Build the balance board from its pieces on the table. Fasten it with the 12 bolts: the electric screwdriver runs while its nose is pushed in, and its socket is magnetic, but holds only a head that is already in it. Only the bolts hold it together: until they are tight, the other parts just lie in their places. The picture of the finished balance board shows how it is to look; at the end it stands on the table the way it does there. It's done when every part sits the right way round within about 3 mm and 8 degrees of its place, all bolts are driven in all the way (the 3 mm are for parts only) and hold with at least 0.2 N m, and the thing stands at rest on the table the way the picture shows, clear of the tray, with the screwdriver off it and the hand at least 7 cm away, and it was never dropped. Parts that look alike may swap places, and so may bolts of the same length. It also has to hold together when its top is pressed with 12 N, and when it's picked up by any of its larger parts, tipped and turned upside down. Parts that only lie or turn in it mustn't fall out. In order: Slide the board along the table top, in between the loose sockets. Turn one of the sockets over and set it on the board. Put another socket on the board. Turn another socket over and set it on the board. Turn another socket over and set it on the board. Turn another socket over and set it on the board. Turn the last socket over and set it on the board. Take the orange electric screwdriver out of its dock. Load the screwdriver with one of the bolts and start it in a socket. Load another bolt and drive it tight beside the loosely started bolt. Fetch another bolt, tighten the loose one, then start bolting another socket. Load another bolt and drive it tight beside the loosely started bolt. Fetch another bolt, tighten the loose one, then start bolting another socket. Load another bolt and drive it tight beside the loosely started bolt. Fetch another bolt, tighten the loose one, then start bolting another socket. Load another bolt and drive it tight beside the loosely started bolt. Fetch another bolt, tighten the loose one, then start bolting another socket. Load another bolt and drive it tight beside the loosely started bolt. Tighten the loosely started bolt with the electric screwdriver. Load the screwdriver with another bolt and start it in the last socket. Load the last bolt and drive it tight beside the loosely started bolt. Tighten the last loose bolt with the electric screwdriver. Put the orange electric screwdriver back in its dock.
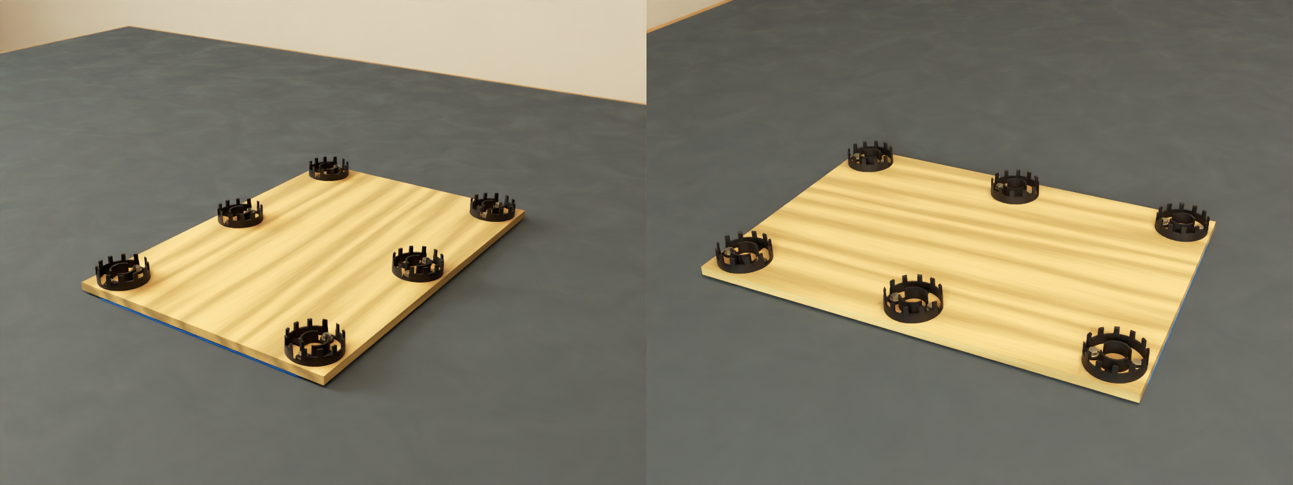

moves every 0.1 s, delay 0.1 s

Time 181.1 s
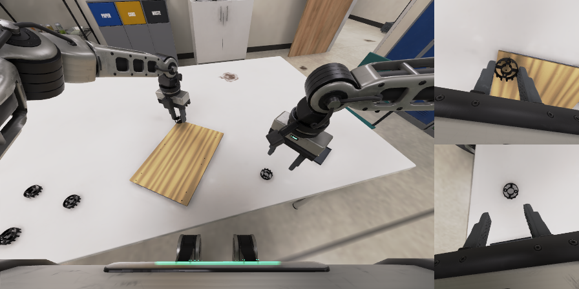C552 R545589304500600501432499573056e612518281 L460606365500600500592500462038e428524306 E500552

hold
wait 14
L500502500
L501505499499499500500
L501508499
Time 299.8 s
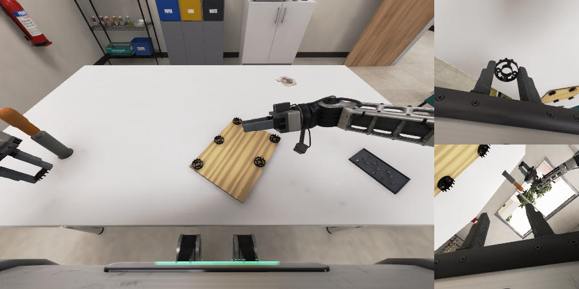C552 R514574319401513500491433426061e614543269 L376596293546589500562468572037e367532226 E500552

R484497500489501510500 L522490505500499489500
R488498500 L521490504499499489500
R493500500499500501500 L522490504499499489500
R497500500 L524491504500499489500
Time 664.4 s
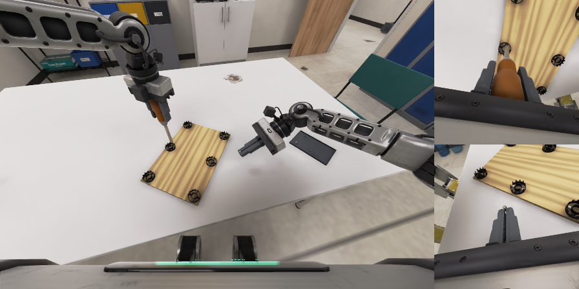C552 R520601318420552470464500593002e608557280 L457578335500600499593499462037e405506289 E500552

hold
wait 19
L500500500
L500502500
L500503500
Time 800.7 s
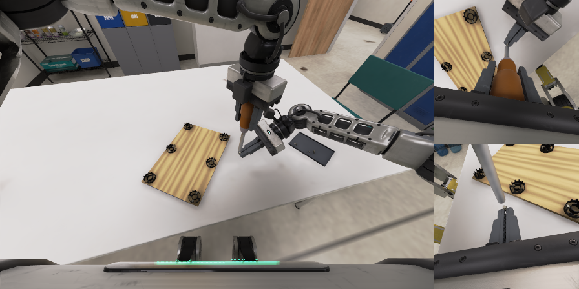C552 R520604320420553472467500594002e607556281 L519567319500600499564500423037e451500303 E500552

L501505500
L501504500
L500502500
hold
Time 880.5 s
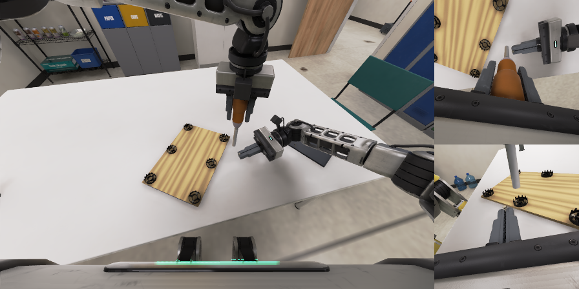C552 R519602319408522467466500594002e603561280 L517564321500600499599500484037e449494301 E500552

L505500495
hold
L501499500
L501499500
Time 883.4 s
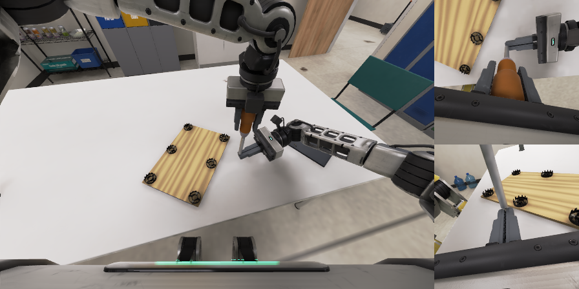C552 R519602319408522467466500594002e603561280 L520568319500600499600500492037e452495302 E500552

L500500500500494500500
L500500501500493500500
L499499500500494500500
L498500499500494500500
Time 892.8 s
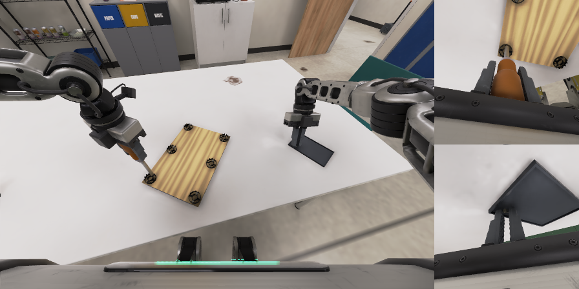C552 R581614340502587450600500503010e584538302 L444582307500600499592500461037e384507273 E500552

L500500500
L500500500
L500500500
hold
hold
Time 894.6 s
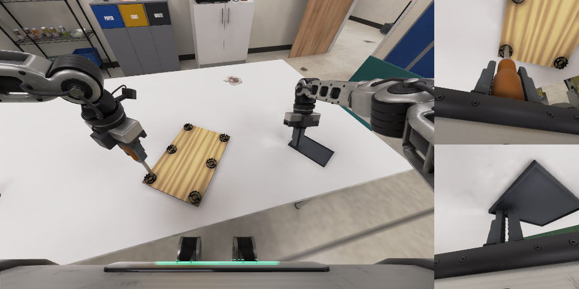C552 R581614340502587450600500503007e584538302 L444583307500600499592500461037e384508273 E500552

hold
L501500500
hold
R500500500500500500497 L500500501
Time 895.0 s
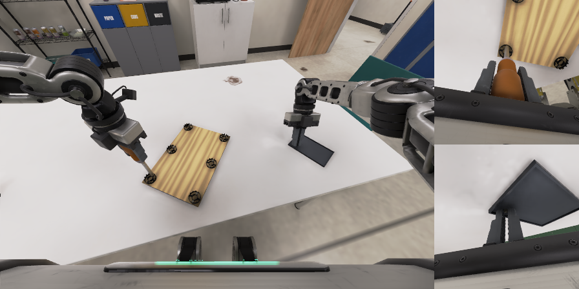C552 R581614340502587450600500503007e584538302 L444583307500600499592500461037e384508273 E500552

L499500501
L499500500
R500500500500500500508 L499500499
hold
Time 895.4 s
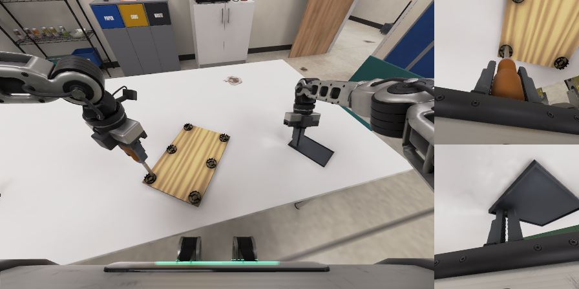C552 R581614340502587450600500503006e584538302 L444583307500600499592499461037e384508273 E500552

L501500499
L501500500500500500500
hold
L500500500
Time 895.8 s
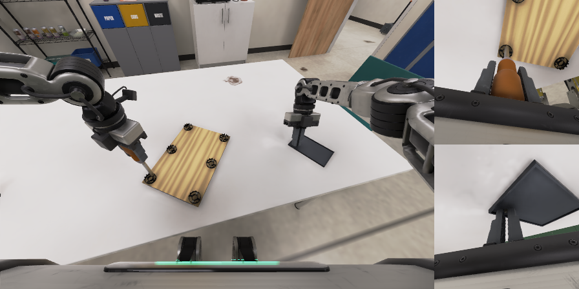C552 R581614340502587450600500503006e584538302 L444583307500600499592500461037e384508273 E500552

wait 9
R500499500 L500501500
R501497500 L500503500
R503496503 L500504500
R505497506 L500505500
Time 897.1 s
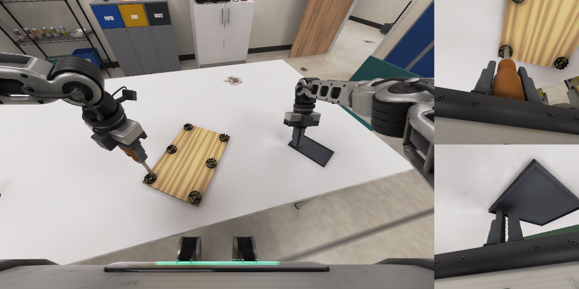C552 R581613340502587450600500503006e584538302 L444584307500600499592500461037e384508273 E500552

R505500506 L500505500
R504503504
R503504503
R501503502 L500504501
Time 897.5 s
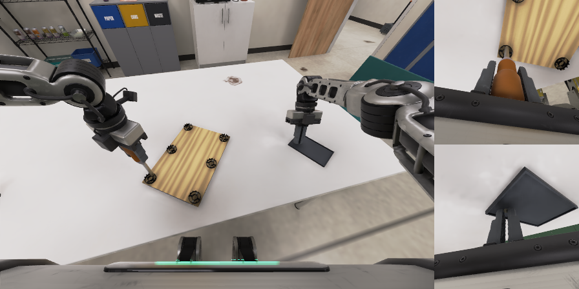C552 R583613342501586450600500503006e581540303 L444584307500600499592500461037e384508274 E500552

R500502500500500500514
R500501500500500500505
hold
hold
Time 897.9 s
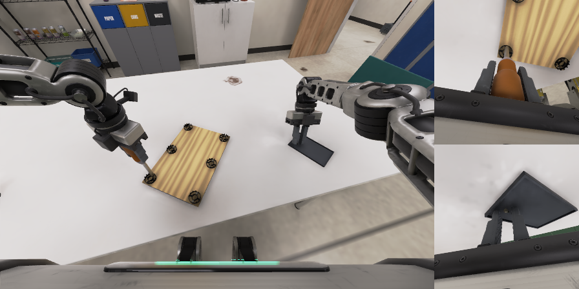C552 R584614343501587450600500503011e579541303 L444584307500600499592500461037e384508274 E500552

L500502500
L500500500
L500499500
hold
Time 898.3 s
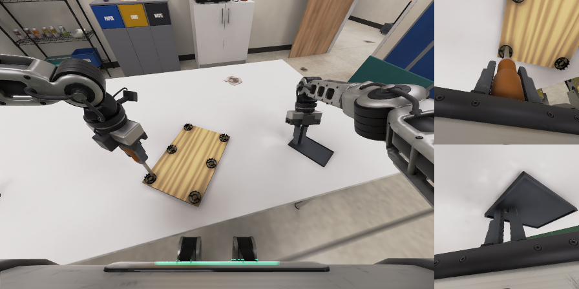C552 R584614343502586450600500503011e579541303 L444584307500600499592500461037e384508273 E500552

R500499501501500500500 L500486501
R500496501 L499460501
R501495500504497501503 L499454500
R502496498509494503500 L500474499
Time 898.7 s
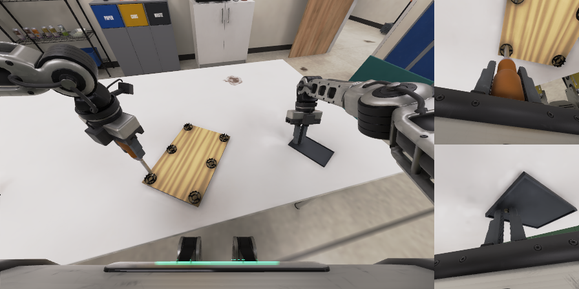C552 R583613343502587451600500503012e583538302 L444573307501600500592499461037e383505270 E500552

R501496498512493504496e539472485 L501491500
R501496498515491504495 L500497501e501497501
R501497497519488505500e541477474
R501498498523485505500
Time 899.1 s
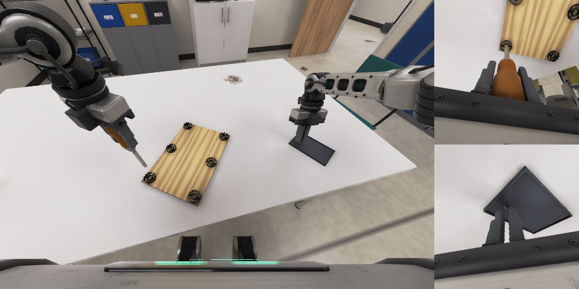C552 R584614342502594467599503514009e596530297 L444571307500600499592499461037e383507270 E500552

R501500498521486504500
R500498500516489503500
R499499500509493501500 L500499500
R500500499
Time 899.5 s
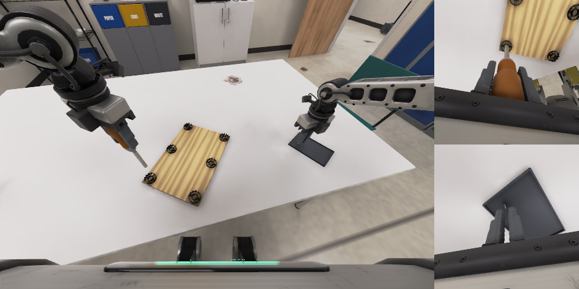C552 R585614342500600499594500535009e611526284 L444572307500600499592499461037e383507270 E500552

hold
R501499499
hold
hold
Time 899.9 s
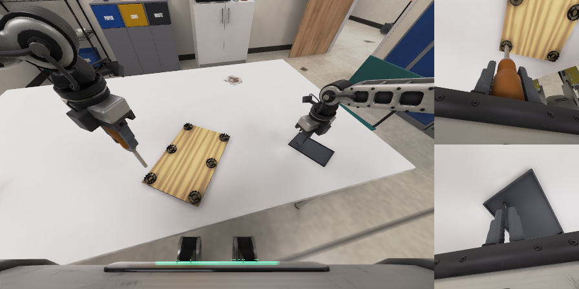C552 R585614342500600500593500537009e612526283 L444572307500600499592499461037e383508270 E500552

hold
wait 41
R500502499
R500504499501501500500
R500506499
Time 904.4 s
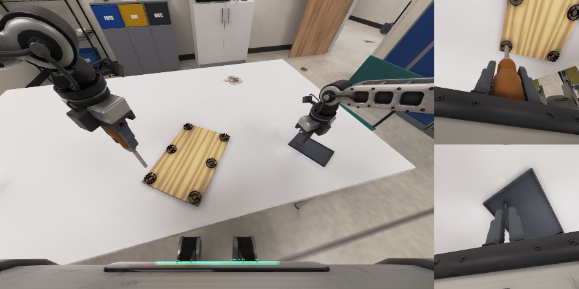C552 R585614341500600500593500536009e612526283 L444572307500600499592499461037e383508270 E500552

R500508499
R500508500500501500500
R501507500
R500505500
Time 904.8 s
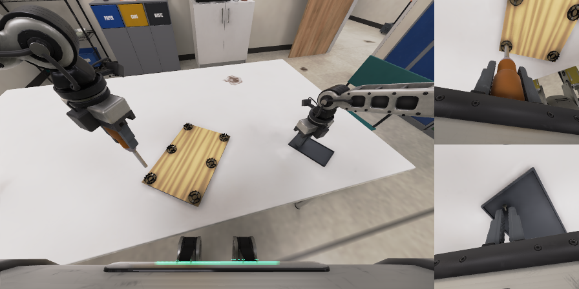C552 R585617341500600500594499535009e612527284 L444572307500600499592499461037e383508270 E500552

hold
R500501500
hold
hold
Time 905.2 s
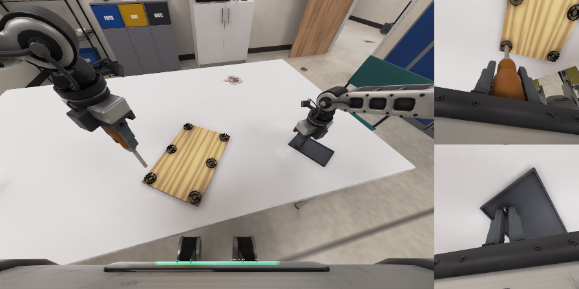C552 R585618341500600501594499535009e611528284 L444572307500600499592499461037e383508270 E500552

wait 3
R500500500500500500503
R500500500500500500503
R500501500500500500497
hold
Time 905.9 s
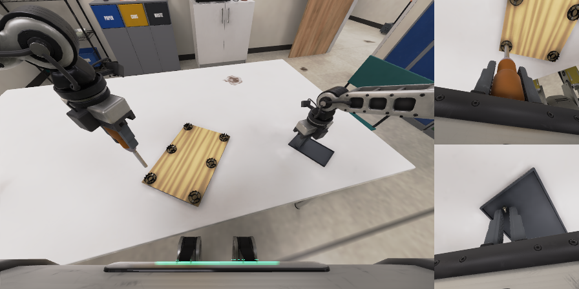C552 R585618341500600501594499535009e611528284 L444572307500600499592499461037e383508270 E500552

hold
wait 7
R500500500500500500495
hold
hold
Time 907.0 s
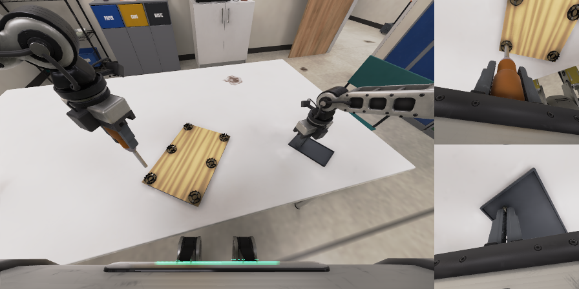C552 R585618341500600500594500535003e611528284 L444572307500600499592499461037e383508270 E500552

hold
hold
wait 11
R500499500
R500496500
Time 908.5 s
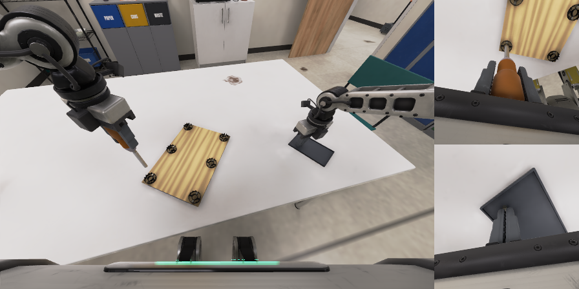C552 R585618341500600500594499535002e611528284 L444572307500600499592499461037e383508270 E500552

R497492499500498502500
R492487498499495504500
R485483495498490509500
R476480491496483515500
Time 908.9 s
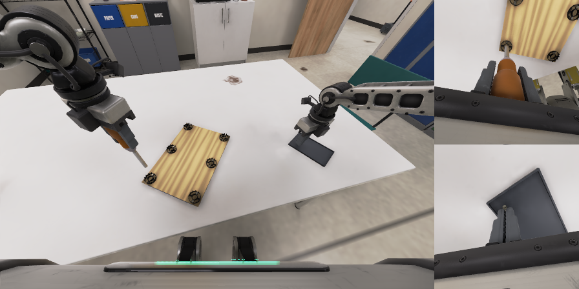C552 R582614341496600500592504540002e612527283 L444572307500600499592499461037e383508270 E500552

R466479487496477521500
R456481484498472527500
R450484482501469531500
R449487482504469533500e499515500
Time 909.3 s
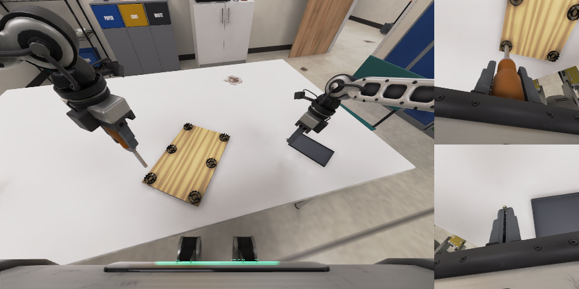C552 R566605335464593488564533570002e614528280 L444572307500600499592499461037e383508270 E500552

R448490483507471535500
R447493483510474537500
R448497483513477537500
R449500484516480538500
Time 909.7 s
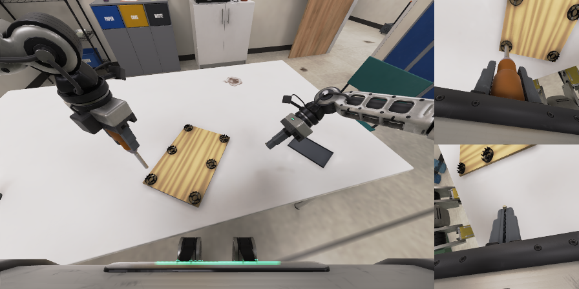C552 R540599326425561474500539592002e612540281 L444570307500600499592499461037e383505270 E500552

R454504484517483537500
R460507486516488533500
R468507489514493526500e484530502
R478505492510496518500
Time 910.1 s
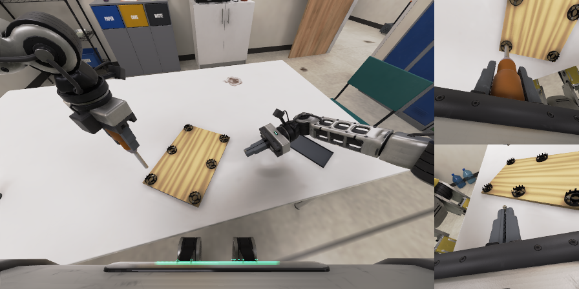C552 R522602320409526468469508595002e605556282 L444570307500600499592499461037e383505270 E500552

R488503496506498511500
R496501498
hold
R500500500
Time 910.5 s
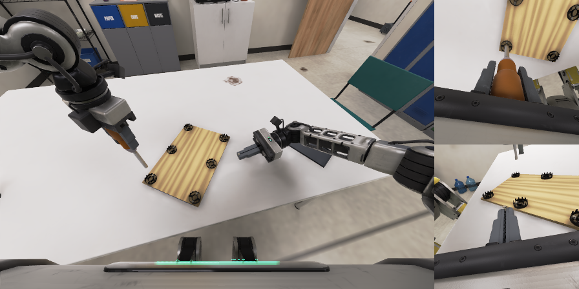C552 R519602319407519467467500594002e603559282 L444569307500600499592499461037e383505270 E500552

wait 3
L501499500
L506497501500501500500
L514495502500502500500
L524492503500503500500
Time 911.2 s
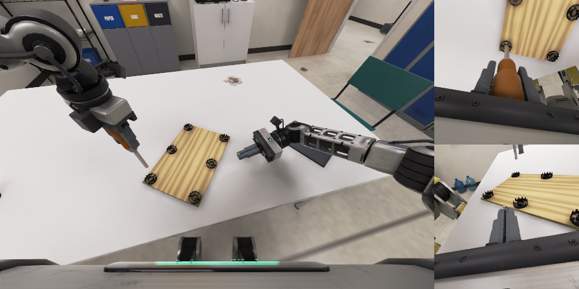C552 R519602319408519467467500594002e603558282 L446569307500600499592499460037e385503272 E500552

L533490504500504500500
L541490506500506500500
L546490508500507500500e537483530
L549490509500507499500
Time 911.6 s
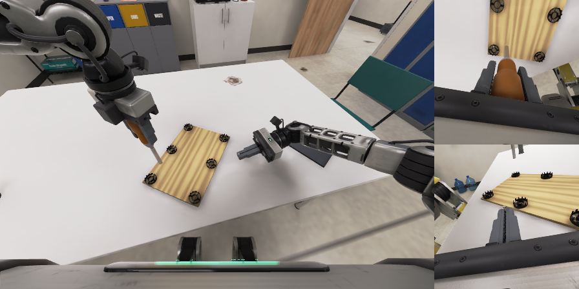C552 R519602319408519467467500594002e603558282 L462565309500600499588500453037e398497285 E500552

L551491509501507499500
L551494508501506500500
L551495508500506500500
L551496509500507499500e547497518
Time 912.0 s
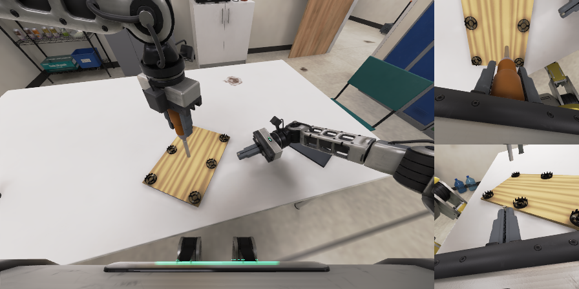C552 R519602319408519467467500594002e603559282 L481562313500600499584500445037e413494294 E500552

L551498509500507499500
L549501508501506499500
L546503507501506499500
L539504506500505500500
